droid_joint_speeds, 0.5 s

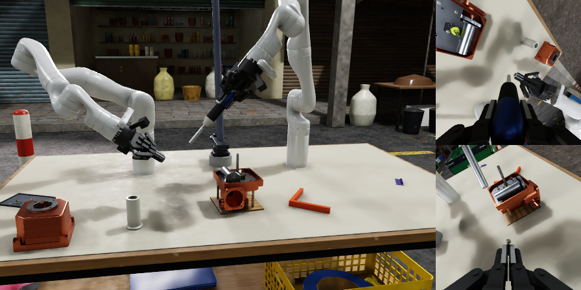R joints -73 65 -73 117 9 47 67, 393 -271 166, 0 81 -58, 90 -25 -35, 2. L joints 55 13 33 100 -50 61 -33, 398 -50 344, 1 -63 -78, 52 -66 54, 32. Camera 1592 -265 513, -96 15 -25, 16 99 0

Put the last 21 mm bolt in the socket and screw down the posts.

[0.16, 0.32, -0.22, 0.08, 0.18, -0.22, 0.43, 1.00, 0.00, 0.00, 0.00, 0.00, 0.00, 0.00, 0.00, 0.99]
